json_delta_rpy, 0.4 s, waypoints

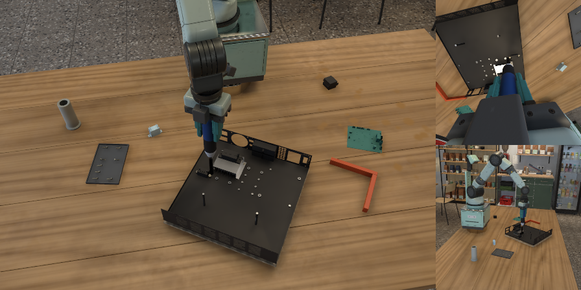R 438 -106 212, -1 0 -100, -53 -85 0, 32. Camera 1050 -164 892, -64 8 -76, 15 99 -2

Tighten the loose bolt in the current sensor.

{"arm": {"position": {"x": -4.4, "y": -3.4, "z": -7.0}, "grip": 0.24}}
